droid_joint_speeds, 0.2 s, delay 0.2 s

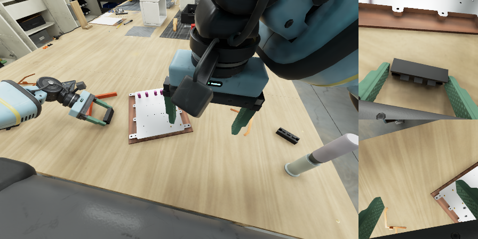R joints 125 9 -64 109 -77 114 -76, 366 2 284, 1 0 -100, 0 100 0, 110. L joints 83 70 -66 75 -53 68 -89, 519 424 18, 15 -68 -72, -98 -22 0, 85. Torso joints 355. Base. Head 12 52. Camera 205 16 489, 60 13 -79, 21 -98 0

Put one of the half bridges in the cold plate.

[0.00, 0.00, 0.00, 0.00, 0.00, 0.00, 0.00, 0.00, 0.02, 0.01, 0.01, 0.02, -0.01, 0.01, 0.03, 0.39, 0.000, 0.000, 0.000, 0.00, 0.00, 0.00]
